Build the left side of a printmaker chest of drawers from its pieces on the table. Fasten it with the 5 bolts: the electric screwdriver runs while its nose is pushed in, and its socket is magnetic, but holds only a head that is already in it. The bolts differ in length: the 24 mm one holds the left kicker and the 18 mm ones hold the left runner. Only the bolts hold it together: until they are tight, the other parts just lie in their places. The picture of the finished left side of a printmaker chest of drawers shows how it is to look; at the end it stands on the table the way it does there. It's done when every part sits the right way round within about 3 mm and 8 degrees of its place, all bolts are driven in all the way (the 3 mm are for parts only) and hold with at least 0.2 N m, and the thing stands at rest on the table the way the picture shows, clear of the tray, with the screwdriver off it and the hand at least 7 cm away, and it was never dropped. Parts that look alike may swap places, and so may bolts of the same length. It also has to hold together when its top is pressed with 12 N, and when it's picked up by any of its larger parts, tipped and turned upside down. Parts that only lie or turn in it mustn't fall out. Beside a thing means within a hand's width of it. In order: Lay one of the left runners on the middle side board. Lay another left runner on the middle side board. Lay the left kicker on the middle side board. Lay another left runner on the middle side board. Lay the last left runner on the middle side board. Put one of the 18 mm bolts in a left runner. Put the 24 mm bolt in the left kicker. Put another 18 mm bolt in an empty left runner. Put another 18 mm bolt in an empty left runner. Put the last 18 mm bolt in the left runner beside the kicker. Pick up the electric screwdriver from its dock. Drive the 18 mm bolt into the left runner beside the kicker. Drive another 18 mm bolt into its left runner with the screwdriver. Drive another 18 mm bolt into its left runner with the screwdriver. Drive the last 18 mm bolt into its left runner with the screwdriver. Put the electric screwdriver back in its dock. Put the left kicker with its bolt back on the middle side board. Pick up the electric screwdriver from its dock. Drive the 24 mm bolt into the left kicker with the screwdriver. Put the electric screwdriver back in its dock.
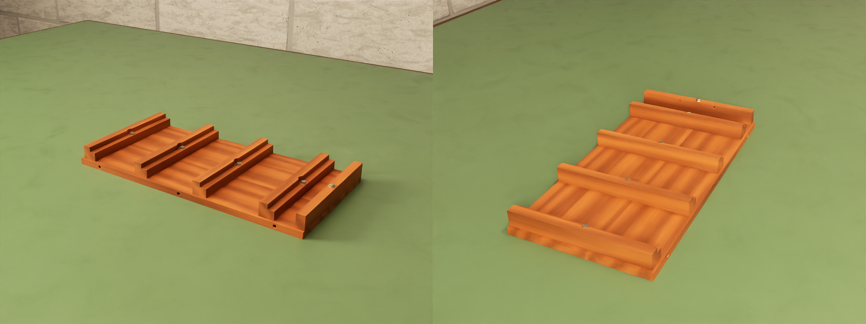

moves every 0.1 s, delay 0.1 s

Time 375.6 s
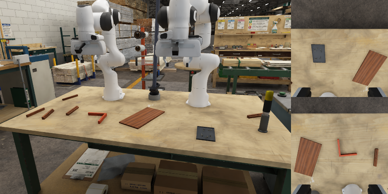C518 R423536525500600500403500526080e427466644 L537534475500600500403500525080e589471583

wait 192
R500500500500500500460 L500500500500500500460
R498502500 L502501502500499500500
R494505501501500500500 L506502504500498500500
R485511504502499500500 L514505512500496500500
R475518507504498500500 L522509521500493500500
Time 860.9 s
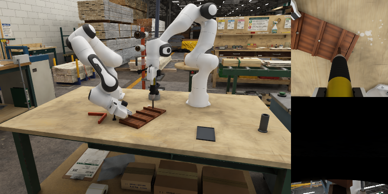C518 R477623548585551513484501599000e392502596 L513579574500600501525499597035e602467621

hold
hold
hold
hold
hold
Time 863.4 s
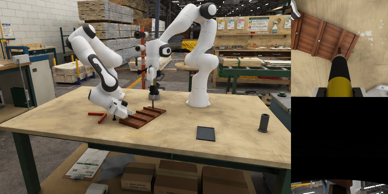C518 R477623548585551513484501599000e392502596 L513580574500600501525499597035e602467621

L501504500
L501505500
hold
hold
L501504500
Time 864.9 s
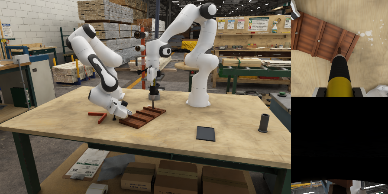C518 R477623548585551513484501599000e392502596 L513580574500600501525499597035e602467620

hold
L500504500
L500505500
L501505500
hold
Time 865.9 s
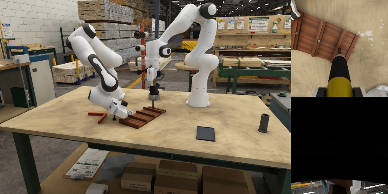C518 R477623548585551513484501599000e392502596 L513581574500600501525499597035e602467620

hold
hold
hold
hold
hold
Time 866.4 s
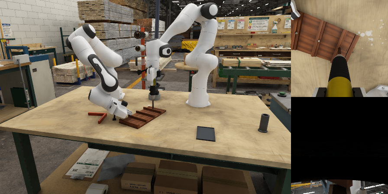C518 R477623548585551513484501599000e392502596 L513581574500600501525499597035e603466618

hold
hold
hold
hold
hold
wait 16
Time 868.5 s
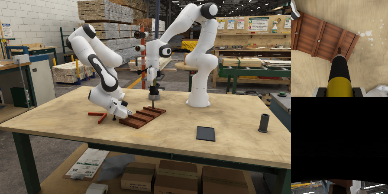C518 R477623548585551513484501599000e392502596 L513581574500600501525499597035e603466618

hold
hold
hold
hold
hold
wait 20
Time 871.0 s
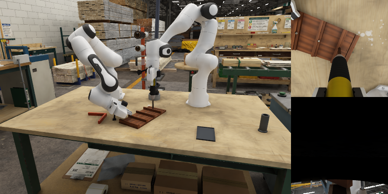C518 R477623548585551513484501599000e392502596 L513581574500600501525499597035e603466618

hold
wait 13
L501504500
L501503500
L501501501
hold
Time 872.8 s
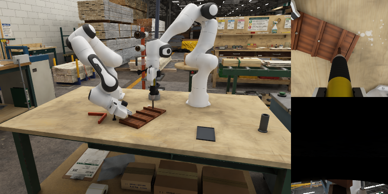C518 R477623548585551513484501599000e392502596 L513580574500600501525499597035e603466618

hold
hold
hold
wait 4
L500502500
L500500499
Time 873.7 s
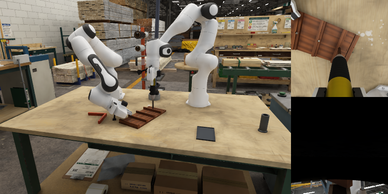C518 R477623548585551513484501599000e392502596 L513580574500600500525500597035e603466618

L500497499
L500490499
L500483499
L498476497
L495479493
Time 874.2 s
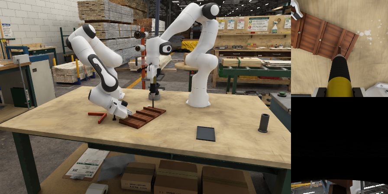C518 R477623548585551513484501599000e392502596 L513574574500600500525500597035e606467620

L489484484
L484492476
L479501470
L478509470
L483513476
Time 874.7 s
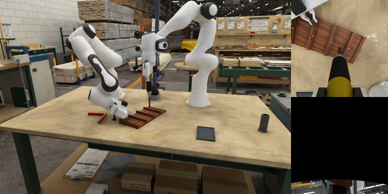C518 R477623548585551513484501599000e392502596 L504572562501600501525499597035e596466612

L488512484
L493508492
L497504498
L499501500
hold
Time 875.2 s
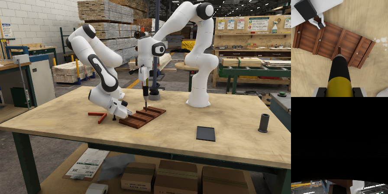C518 R477623548585551513484501599000e392502596 L500577557500600500525500597035e591467607

hold
hold
hold
hold
hold
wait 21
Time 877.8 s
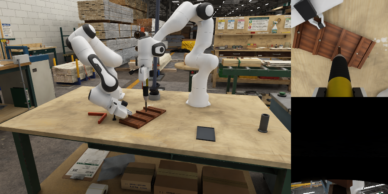C518 R477623548585551513484501599000e392502596 L500577557500600500525500597035e591467607

hold
hold
hold
hold
hold
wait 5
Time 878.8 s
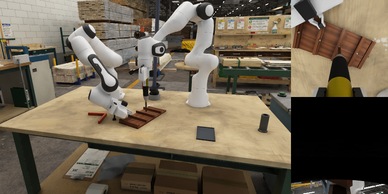C518 R477623548585551513484501599000e392502596 L500577557500600500525500597035e591467607

hold
hold
hold
hold
hold
hold
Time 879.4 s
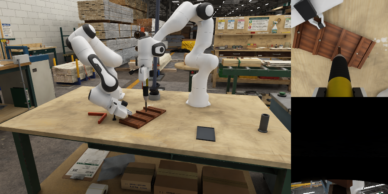C518 R477623548585551513484501599000e392502596 L500577557500600500525500597035e591467607

hold
hold
hold
hold
hold
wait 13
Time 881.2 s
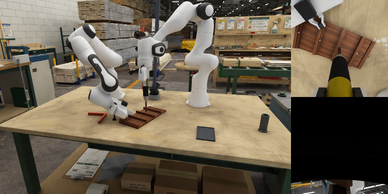C518 R477623548585551513484501599000e392502596 L500577557500600500525500597035e591467607

L499500500
L499501499
L499502499
L500501499
L500502500
L500502500
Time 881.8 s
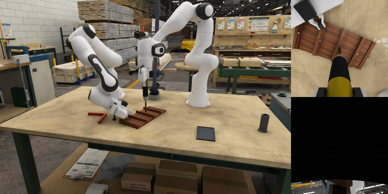C518 R477623548585551513484501599000e392502596 L500577557500600501525499597035e590467606

L500503500
L500503499
hold
L502502499
L503502500
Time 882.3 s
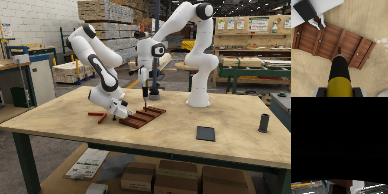C518 R477623548585551513484501599000e392502596 L500578557501600501525499597035e590467606

L503502501
L501502502
L499501503
L497501502
L497501500
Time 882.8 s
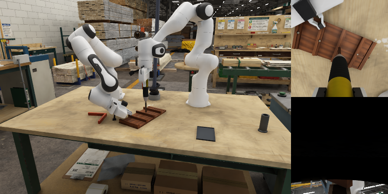C518 R477623548585551513484501599000e392502596 L500578558500600500525500597035e590467606

L498501498
L499501497
L501501497
hold
L501501500
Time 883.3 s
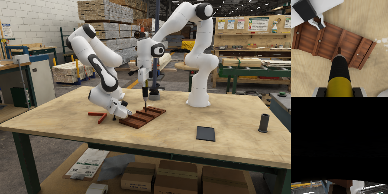C518 R477623548585551513484501599000e392502596 L500578557501600501525499597035e589467605

L500501501
hold
L500501500
hold
hold
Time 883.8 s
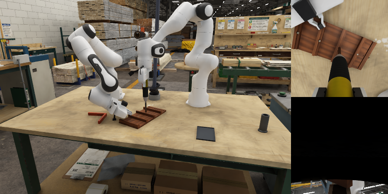C518 R477623548585551513484501599000e392502596 L500578557501600500525499597035e590467606

hold
hold
hold
hold
hold
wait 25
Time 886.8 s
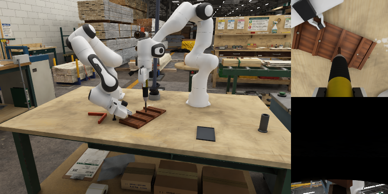C518 R477623548585551513484501599000e392502596 L500578557501600500525499597035e590467606

hold
hold
hold
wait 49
L500502500
L500504500
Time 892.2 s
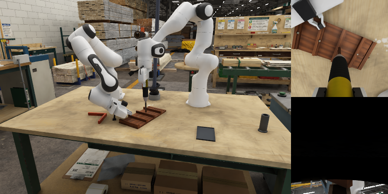C518 R477623548585551513484501599000e392502596 L500578557501600500525499597035e589467606

L500504500
L500504500
L500504500
hold
L500505499
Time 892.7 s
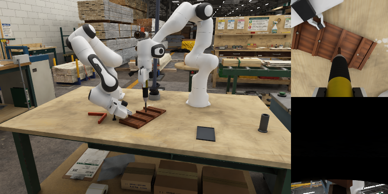C518 R477623548585551513484501599000e392502596 L500579557501600500525499597035e589467605

hold
hold
L501505500
hold
hold
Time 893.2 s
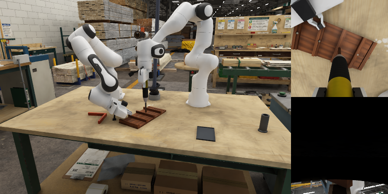C518 R477623548585551513484501599000e392502596 L500579557501600501525499597035e589467605

L500505500
hold
hold
L501506500
hold
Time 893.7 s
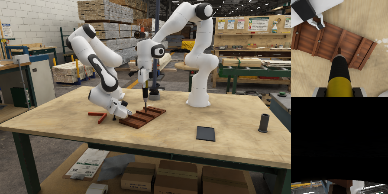C518 R477623548585551513484501599000e392502596 L500579557501600501525499597035e589467605

L501505500
hold
hold
hold
L500505500
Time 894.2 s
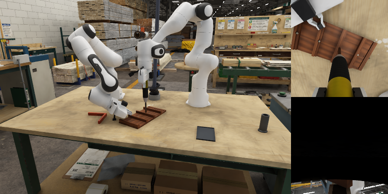C518 R477623548585551513484501599000e392502596 L500579557501600501525499597035e589467605

hold
hold
L501505500
hold
hold
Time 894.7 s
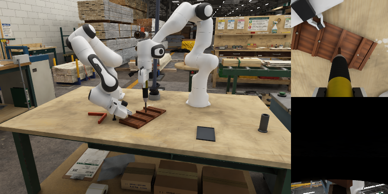C518 R477623548585551513484501599000e392502596 L500580557501600501525499597035e589467605

hold
hold
hold
L500505500
hold
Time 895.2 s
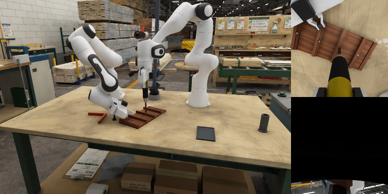C518 R477623548585551513484501599000e392502596 L500580557501600501525499597035e589467605

hold
L501505500
hold
hold
hold
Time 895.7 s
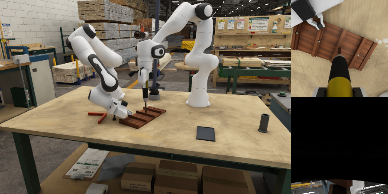C518 R477623548585551513484501599000e392502596 L500580557501600501525499597035e589467605

hold
hold
hold
hold
hold
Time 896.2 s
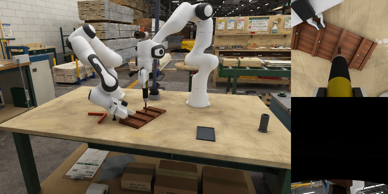C518 R477623548585551513484501599000e392502596 L500580557501600501525499597035e589467605

hold
hold
L500505500
hold
hold
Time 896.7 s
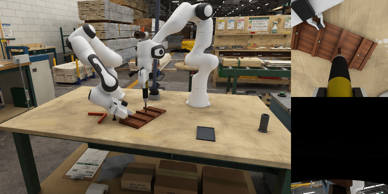C518 R477623548585551513484501599000e392502596 L500580557501600500525499597035e588467605

hold
hold
hold
hold
hold
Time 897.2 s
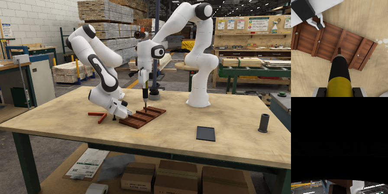C518 R477623548585551513484501599000e392502596 L500580557501600500525499597035e588467605

hold
hold
hold
hold
L501505500
